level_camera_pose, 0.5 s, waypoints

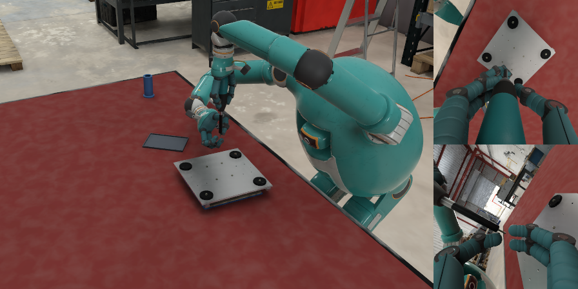R 32 764 1310, 40 0 -92, -51 83 -23, 9, tips 0 -14 129, 12 12 131, -12 12 131. L 29 639 1308, 0 100 2, -48 2 -88, 22, tips 0 20 145, 12 -18 146, -12 -21 146. Base. Camera 913, 1 52 86, 100 -2 0
R508691577540500408449583477009t500500500i500500500m500500500 L507660577500600502452502412022t500500500i500500500m500500500 B500500500

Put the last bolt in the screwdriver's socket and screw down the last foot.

R507692581540504408449584481008 L504655576501600502430502428007t500468483i500522490m500529487
